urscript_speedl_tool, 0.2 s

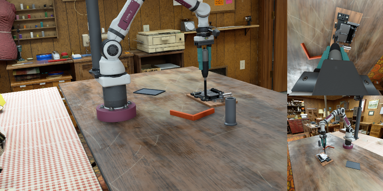R 257 280 1545, 1 100 -2, 91 0 42, 32. Camera 450, -2 25 97, 100 7 0

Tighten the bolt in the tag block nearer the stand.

speedl(in_tool([0.001, 0.000, 0.007, 0.00, 0.00, 0.00]), a=5)
rq_move(254)
